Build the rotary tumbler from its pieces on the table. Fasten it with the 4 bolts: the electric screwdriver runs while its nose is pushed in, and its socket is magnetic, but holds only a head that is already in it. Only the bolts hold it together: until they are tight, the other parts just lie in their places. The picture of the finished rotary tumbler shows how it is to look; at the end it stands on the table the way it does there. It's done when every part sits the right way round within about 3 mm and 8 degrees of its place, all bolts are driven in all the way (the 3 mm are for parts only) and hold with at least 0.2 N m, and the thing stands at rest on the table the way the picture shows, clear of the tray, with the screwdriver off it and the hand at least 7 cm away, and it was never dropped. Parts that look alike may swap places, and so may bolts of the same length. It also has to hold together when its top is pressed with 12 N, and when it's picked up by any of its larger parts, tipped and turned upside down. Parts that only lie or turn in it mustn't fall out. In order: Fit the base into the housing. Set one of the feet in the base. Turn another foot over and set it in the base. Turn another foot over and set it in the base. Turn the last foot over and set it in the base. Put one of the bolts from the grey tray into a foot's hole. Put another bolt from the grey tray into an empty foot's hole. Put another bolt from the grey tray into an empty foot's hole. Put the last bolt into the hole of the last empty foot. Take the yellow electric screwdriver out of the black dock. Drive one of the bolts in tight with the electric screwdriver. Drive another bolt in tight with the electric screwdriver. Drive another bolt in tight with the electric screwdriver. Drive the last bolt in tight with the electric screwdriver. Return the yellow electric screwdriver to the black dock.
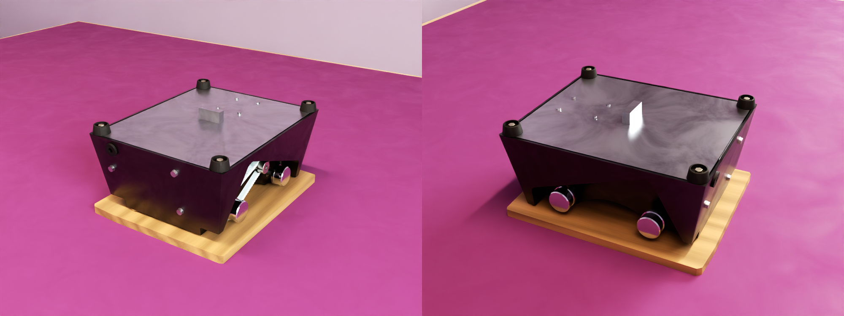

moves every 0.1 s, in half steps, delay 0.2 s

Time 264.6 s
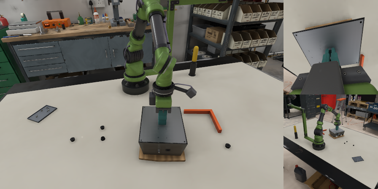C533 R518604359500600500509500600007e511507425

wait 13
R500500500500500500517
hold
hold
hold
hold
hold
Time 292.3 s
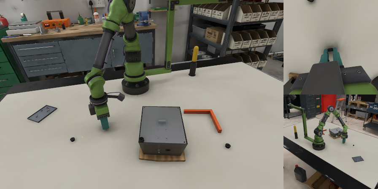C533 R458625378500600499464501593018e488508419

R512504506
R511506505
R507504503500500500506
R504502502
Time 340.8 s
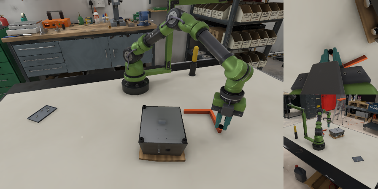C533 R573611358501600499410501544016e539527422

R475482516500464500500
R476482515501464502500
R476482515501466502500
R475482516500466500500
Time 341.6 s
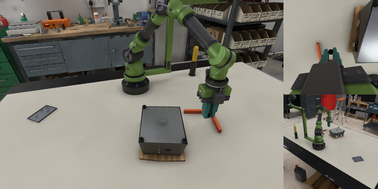C533 R562603365501600499401500490016e528514427

R475488516501464502500e482482516
R475488516500464500500
R474488519500464500500
R474486519500466500500
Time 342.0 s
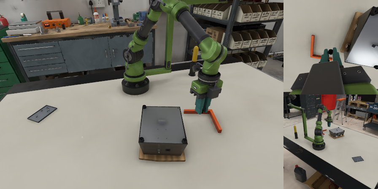C533 R556600368500600499407500463016e523510430

R473488517500464500500
R472490516501464502500
R472492516501464502500
R473492517500464500500
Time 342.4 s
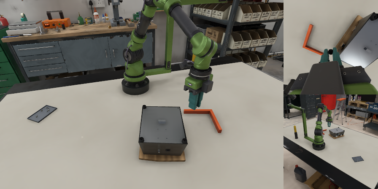C533 R550597372501600499421500439016e517505433

R473492517500466500500
R473492517501466502500
R473498517501464502500
R472504516500466500500
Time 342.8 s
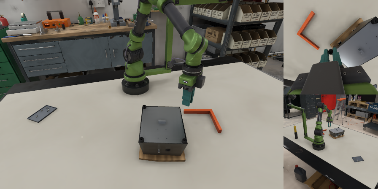C533 R544596376501600499440500420016e512502437

R480516510502476499500
R491526504500488500500
R497520502500496500500
hold
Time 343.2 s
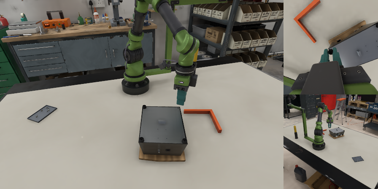C533 R539598379501600500459500409016e508501438

hold
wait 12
R497504500
R492512503
R491516504
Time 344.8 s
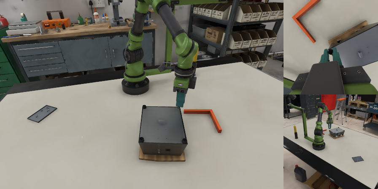C533 R539599379501600500460500409016e508501438

R494516502
R496514501
R498512501
R501508502
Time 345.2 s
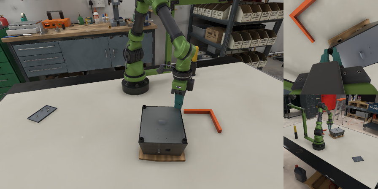C533 R538602379501600500460500409016e508501437

hold
hold
hold
hold
hold
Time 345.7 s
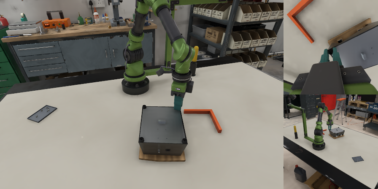C533 R538604380501600500460500409016e509502437

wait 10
R500500500500500500515
R500500500500500500508
hold
hold
hold
hold
hold
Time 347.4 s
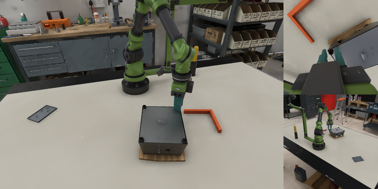C533 R538604380501600500460500409024e509502437

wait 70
R499496498500500500508
R496482501
R482468503501502502500
R447474506503504508500
R417486508505508511500
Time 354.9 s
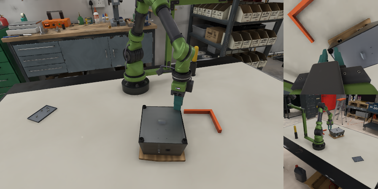C533 R537602380501600500460500408025e508501437

R400494508508512514500
R393498506509514519500
R391502507510514520500
R394502507511516519500
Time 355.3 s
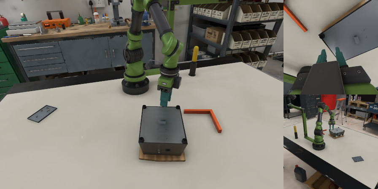C533 R521598381494600503454500411032e503499441

R396500506514516519500
R396500506514516519500
R397498508512516521500
R398498510514516519500
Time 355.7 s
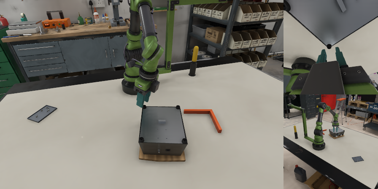C533 R498599383480597514444500417032e501499439

R397498508513516518500e504512468
R397500508512514516500
R400500508513514515500
R399500511515514514500
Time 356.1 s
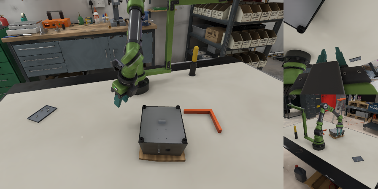C533 R475598385470592526434500425032e500501433

R399500514513512515500
R401500517512512513500
R401498520514512512500
R400496518514512512500
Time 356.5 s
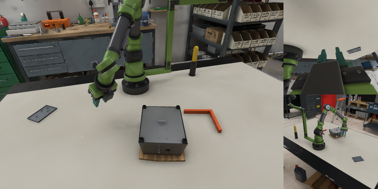C533 R452598387464585539427500432032e498505423

R398496520511512512500
R398498522511510512500
R399500524513510511500
R402500524513510508500
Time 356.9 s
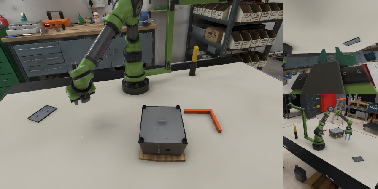C533 R430598392461577551421500439032e493511414

R402502522513510508500
R402506519513510511500
R404510520513510511500
R405514519513510508500
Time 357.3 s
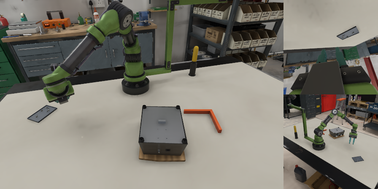C533 R408598397461569562416501446032e483520404

R407520518512510506500
R411530517510510507500
R422544515509508506500
R435554510506504505500
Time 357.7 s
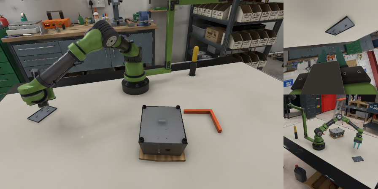C533 R387601401463559571412501453032e468534397

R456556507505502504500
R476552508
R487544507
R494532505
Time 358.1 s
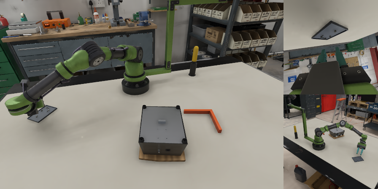C533 R372612405465553577409501458032e455550395

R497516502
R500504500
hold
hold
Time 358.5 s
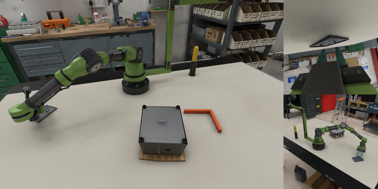C533 R370619406464553577409500458032e453555395

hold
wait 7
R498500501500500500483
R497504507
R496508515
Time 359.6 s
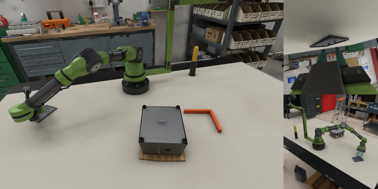C533 R371619406464554577409500458032e453555395

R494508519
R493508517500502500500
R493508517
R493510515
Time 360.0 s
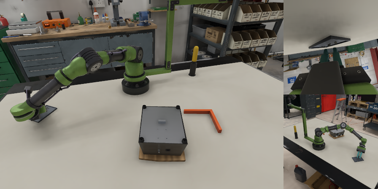C533 R370620408464553577409500458015e453554396

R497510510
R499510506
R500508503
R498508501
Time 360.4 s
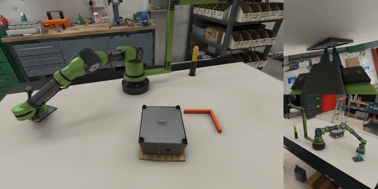C533 R368622411465553577409500458015e451555396

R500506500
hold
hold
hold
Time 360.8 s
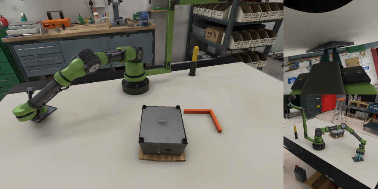C533 R368623412465553577409500458015e451556396

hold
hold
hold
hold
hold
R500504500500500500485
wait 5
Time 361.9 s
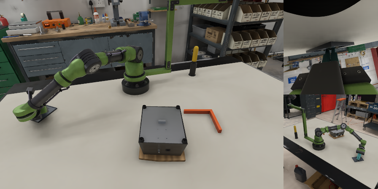C533 R368623412464553577409500458006e451556396

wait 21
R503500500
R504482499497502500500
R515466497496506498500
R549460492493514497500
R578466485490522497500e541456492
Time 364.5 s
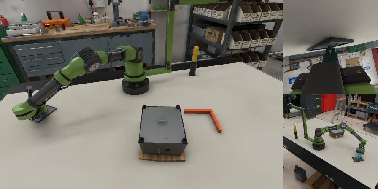C533 R369621412465554577409500459006e451554396

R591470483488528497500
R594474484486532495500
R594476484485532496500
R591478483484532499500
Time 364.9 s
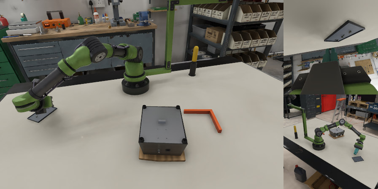C533 R386613409480561577403499475006e459545396

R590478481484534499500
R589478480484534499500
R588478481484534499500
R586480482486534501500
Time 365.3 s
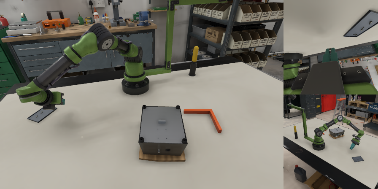C533 R406609405498570571400499499006e466535398

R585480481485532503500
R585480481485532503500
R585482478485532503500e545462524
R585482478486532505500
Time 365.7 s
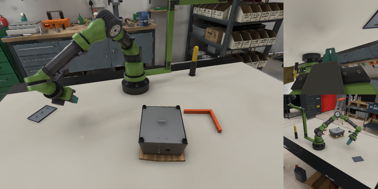C533 R424604400513578561403498523006e474525402

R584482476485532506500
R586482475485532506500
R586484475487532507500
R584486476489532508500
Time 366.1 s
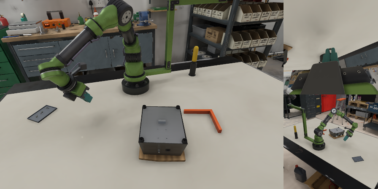C533 R443600395523586547411498546006e484516409

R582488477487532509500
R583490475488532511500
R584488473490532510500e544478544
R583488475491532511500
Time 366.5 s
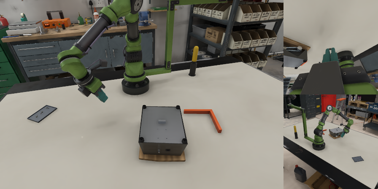C533 R462597390526591532426498567006e494508419

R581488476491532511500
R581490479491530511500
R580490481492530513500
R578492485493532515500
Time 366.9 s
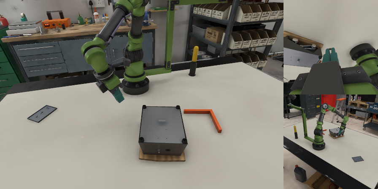C533 R480594384524595519444498583006e502503429

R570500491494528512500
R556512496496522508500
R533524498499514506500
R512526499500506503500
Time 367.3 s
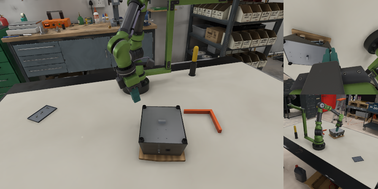C533 R497594381518598510463498593006e506500440

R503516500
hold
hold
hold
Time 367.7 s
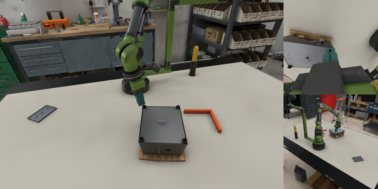C533 R499598381517598509467497594006e509501440

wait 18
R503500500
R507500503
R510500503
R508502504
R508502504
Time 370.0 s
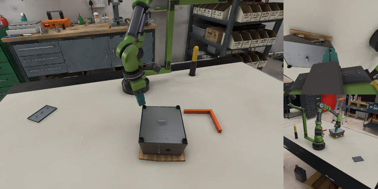C533 R500598382517598509467497594006e509500440

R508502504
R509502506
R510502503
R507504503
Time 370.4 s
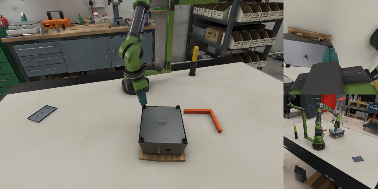C533 R502599382516598509467497594006e509500441

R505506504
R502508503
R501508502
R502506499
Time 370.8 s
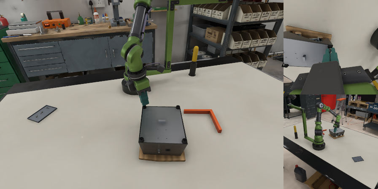C533 R504599383517598509467497594006e509500441

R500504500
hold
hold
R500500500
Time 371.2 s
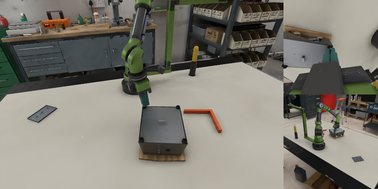C533 R504601383517598509467497594006e510500441

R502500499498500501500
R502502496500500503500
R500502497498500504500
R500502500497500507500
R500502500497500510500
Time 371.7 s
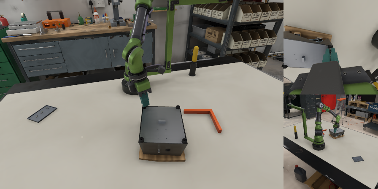C533 R504601383516598508467497594006e510501441

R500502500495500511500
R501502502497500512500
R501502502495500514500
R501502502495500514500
